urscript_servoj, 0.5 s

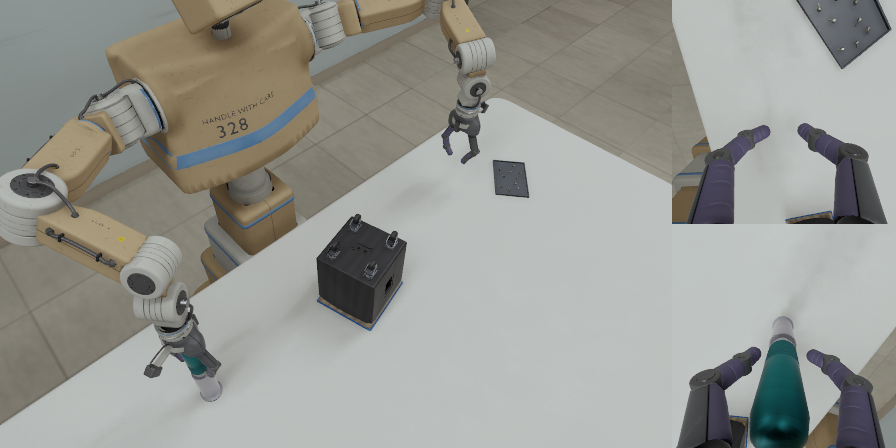R joints 114 48 -128 92 -68 14 -70, 409 -406 137, 0 0 -100, -93 -36 0, 53, tips 0 -35 146, 0 34 147. L joints 116 62 -131 98 -70 8 -56, 363 466 121, 0 0 -100, 100 0 0, 31, tips 0 24 146, 0 -24 146. Torso joints 489. Base. Camera 910 -470 1038, -49 43 -76, 67 74 -2
servoj([1.9857, 0.8396, -2.2410, 1.6038, -1.1897, 0.2484, -1.2138]) # right
rq_move(148) # right
set_thumb([0.000, -0.035, 0.146]) # right
set_index([0.000, 0.034, 0.147]) # right
servoj([2.0254, 1.0782, -2.2832, 1.7072, -1.2147, 0.1482, -0.9816]) # left
rq_move(192) # left
set_thumb([0.000, 0.024, 0.146]) # left
set_index([0.000, -0.024, 0.146]) # left
set_torso([0.489])
set_base([0.000, 0.000, 0.0000])

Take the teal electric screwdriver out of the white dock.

servoj([1.9615, 0.8376, -2.2415, 1.5921, -1.1693, 0.2455, -1.2264]) # right
set_index([0.000, 0.035, 0.147]) # right
servoj([2.0257, 1.0793, -2.2831, 1.7082, -1.2145, 0.1477, -0.9813]) # left
